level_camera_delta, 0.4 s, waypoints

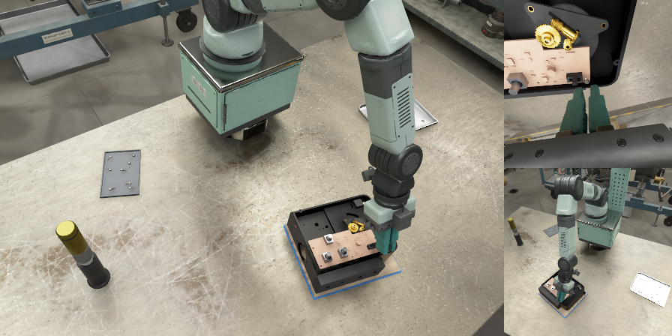R 349 732 360, 18 91 -37, 90 0 43, 10. Camera 829, 6 80 60, 100 -8 0

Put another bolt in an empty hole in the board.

R469482530524505511503
